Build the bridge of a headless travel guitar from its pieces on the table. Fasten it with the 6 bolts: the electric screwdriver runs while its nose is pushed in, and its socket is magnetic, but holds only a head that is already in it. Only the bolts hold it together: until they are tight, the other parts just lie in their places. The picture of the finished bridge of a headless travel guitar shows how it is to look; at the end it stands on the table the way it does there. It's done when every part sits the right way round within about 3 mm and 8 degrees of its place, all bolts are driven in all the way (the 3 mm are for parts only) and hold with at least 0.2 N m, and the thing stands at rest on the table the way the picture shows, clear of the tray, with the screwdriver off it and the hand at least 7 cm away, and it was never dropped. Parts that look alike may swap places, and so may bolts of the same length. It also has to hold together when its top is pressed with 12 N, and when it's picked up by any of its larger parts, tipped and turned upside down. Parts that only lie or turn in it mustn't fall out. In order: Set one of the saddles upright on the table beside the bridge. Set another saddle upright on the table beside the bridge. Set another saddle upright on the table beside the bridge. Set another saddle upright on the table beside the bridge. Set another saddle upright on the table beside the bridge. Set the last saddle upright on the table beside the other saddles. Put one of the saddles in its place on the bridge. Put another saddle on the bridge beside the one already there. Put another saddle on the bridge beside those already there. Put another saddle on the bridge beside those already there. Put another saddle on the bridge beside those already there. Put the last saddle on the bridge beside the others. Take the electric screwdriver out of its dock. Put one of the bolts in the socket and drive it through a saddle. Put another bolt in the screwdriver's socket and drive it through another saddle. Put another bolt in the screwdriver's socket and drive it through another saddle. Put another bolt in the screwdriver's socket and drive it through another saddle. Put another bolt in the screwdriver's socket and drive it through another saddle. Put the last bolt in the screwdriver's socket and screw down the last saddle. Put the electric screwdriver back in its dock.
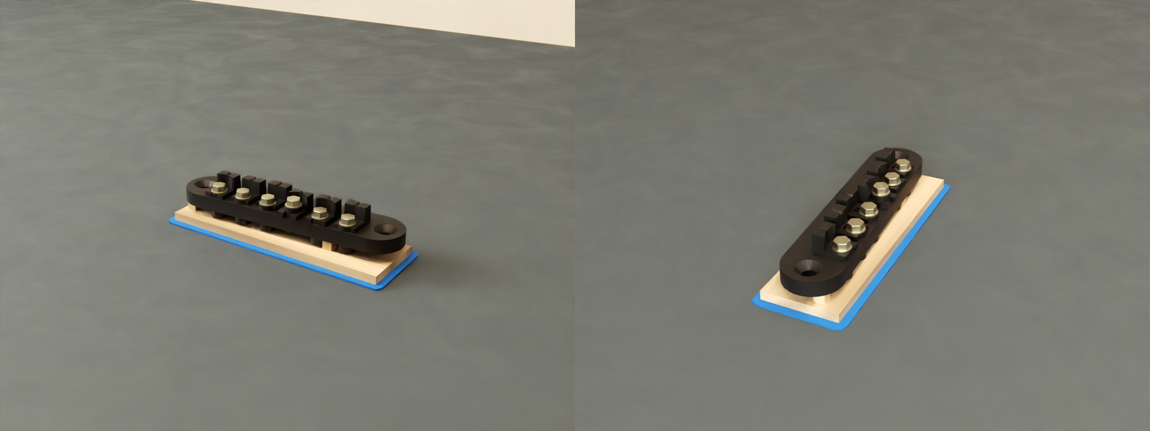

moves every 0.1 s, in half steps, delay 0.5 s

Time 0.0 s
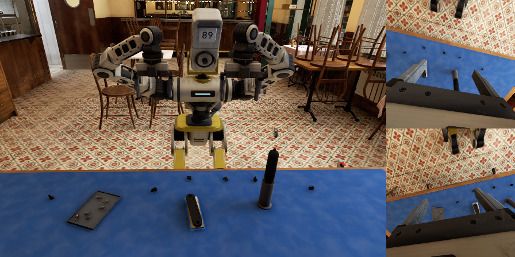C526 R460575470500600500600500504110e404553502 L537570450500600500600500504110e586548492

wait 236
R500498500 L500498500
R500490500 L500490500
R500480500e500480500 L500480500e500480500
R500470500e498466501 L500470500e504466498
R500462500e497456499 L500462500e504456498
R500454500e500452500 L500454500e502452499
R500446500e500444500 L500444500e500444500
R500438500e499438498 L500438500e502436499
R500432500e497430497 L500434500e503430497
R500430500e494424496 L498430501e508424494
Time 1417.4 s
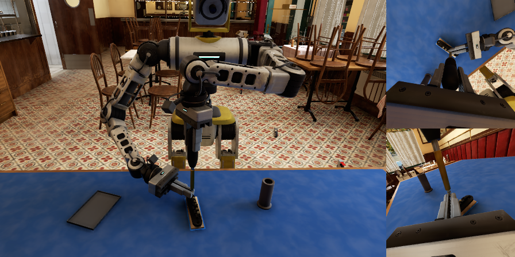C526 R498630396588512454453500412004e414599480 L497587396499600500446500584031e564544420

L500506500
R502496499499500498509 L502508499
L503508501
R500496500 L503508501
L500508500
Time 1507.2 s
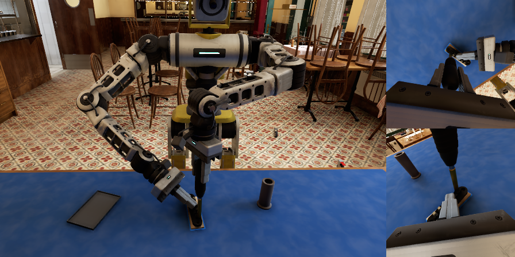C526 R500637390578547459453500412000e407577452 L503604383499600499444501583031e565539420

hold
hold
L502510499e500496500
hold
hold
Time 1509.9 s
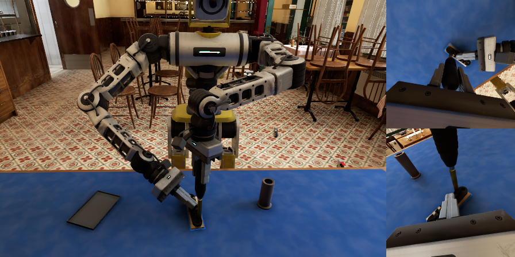C526 R500637390578547459453500412000e407577453 L503604383499600499444500583031e565539420

L499484498
hold
L500496500
hold
hold
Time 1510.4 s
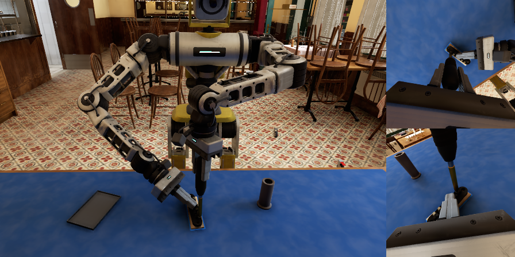C526 R500637390578547459453500412000e408577453 L503601383499600498444501583031e565538420

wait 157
R498500501500500500520 L500494500
R495496503 L500488500
R487490506 L500480500
R479482507 L500472500
R473472508501498502500 L503464501
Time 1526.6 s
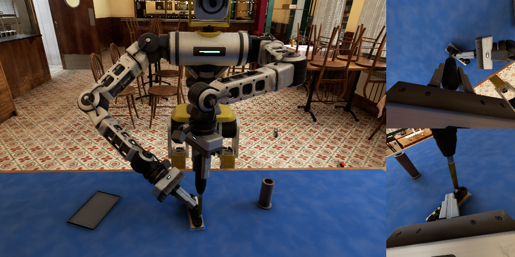C526 R500637390578547459453500412000e408577453 L503600383499600498444501583031e565537420

R463462506503492505500 L507458501502496499500
R450452501504486509500 L520454504500484500500
R438444495506478513500 L539456513500468500500
R431442490506472517500 L558456522500454500500
R430446486507470519500 L576460527501442502500e583472513
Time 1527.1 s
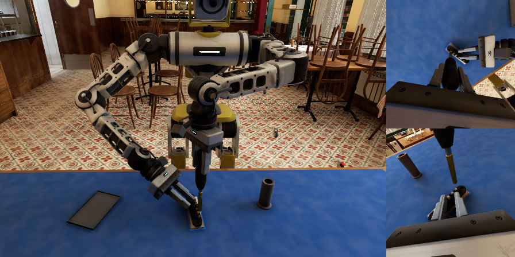C526 R496634392578547459453500412020e405575455 L503596383499600498444501583031e565535420

R437456487506474517500e485458491 L588462530501442502500
R454470490503482512500 L597470535502448499500
R473482495501488506500 L600474536502460499500
L600478536502474499500e594486543
R497500499 L600482536502486499500
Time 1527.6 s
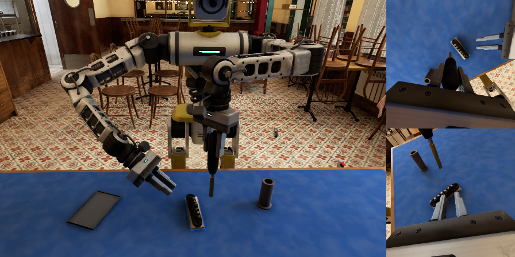C526 R481621391578558475470499405020e396561454 L513584386500600498424501565031e575529420

L600486536502494499500
L589496532
L571512525
L547530516
R500500500 L524546509500500500500e519516518
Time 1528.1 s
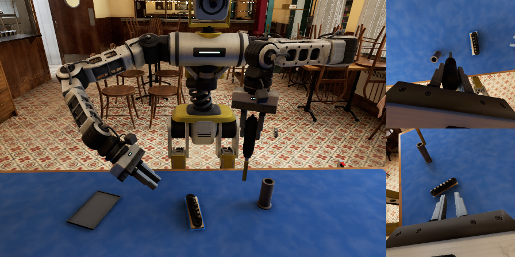C526 R472615389576564486482499402020e394554453 L539577396500600499405500532031e601524429

L509558505
L503566503
L501568502
L500566500
L499554498
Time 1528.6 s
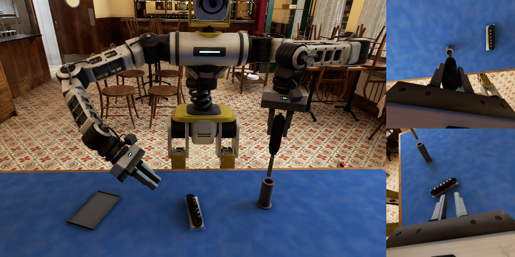C526 R472615389576564486482499402020e394554453 L558580402500600499405500530031e618526441

L500542500
L498530501
L499518503e497502499
L501510502
hold
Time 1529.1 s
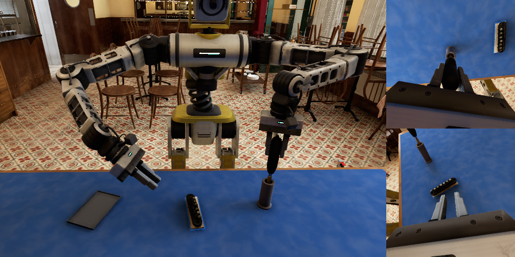C526 R472615389576564486482499402020e394555453 L559598403500600499405500530031e619534442

hold
R500498500501500502500
hold
hold
hold
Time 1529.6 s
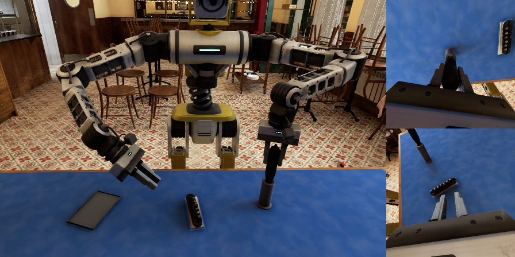C526 R472615389576564486482499402020e394553453 L559605403500600499405500530031e619536441

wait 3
L500500500
L500504500
L498506501
L498506501
L500508500
L500508500
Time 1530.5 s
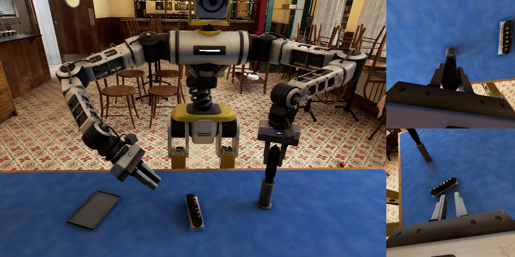C526 R472615389575564486482500402020e394553453 L559605403500600499405500530031e619537441

L500506500
L500506500
L500508500
L500508500
L500498500
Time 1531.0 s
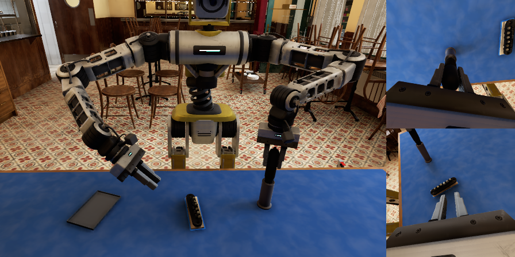C526 R472615389575564486482500402020e394553453 L559607403500600499405500530031e619537441

hold
hold
hold
hold
hold
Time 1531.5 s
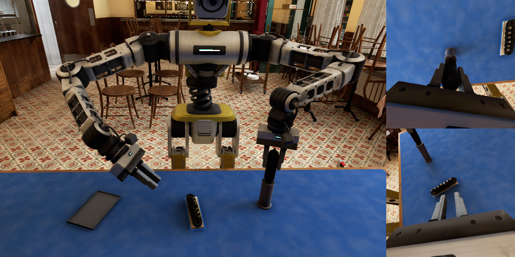C526 R472615389575564486482500402020e394553453 L559608403500600499405500530031e618538441

hold
hold
hold
L500500500500500500529
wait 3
L500494500
L500482500
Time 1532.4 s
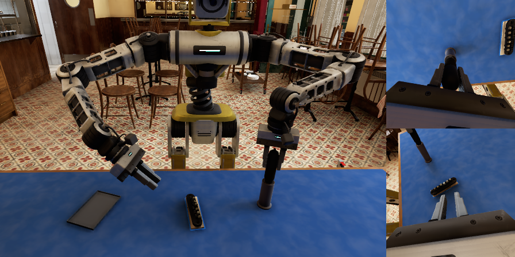C526 R472615389575564486482500402020e394553453 L559608403499600499405500530032e618538441

L502462499
L502440499
L502424499
L500420500
L498432501
L498452501
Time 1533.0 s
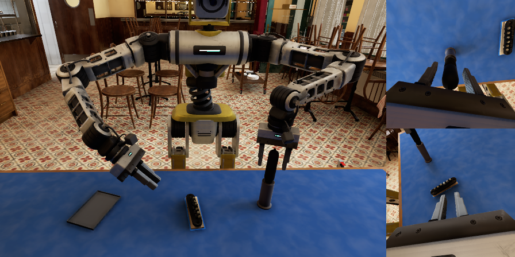C526 R472615389575564486482500402020e394553453 L559606403499600499405500530060e619537441

L501474502
L500490500
L500498500
hold
hold
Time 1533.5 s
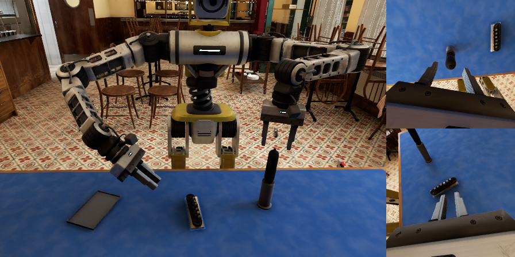C526 R472615389575564486482500402020e394553453 L559588403499600499405500530060e620530442

hold
hold
hold
hold
hold
